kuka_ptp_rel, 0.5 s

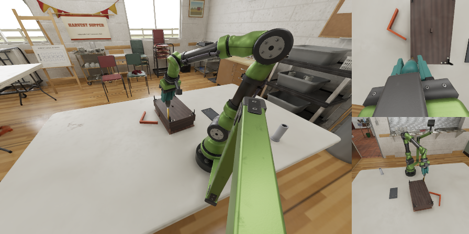R joints 11 -17 -3 126 -25 58 6, 305 -98 245, 33 -19 -93, -50 -87 0, 39. Camera 16 421 561, 33 -73 -60, -91 -41 0

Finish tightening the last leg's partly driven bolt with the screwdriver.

GRIP(28.5)
